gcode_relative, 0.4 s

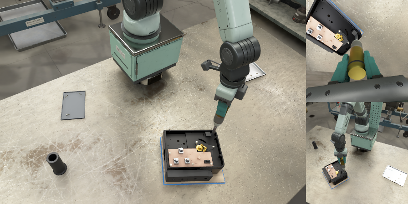R 467 -16 245, 12 9 -99, -36 93 4, 33. Camera 662 -489 829, -46 40 -80, 57 82 8

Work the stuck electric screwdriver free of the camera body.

G91 G1 X8.1 Y5.6 Z0.3 A-1.5 B2.5 C-0.4 S0.0
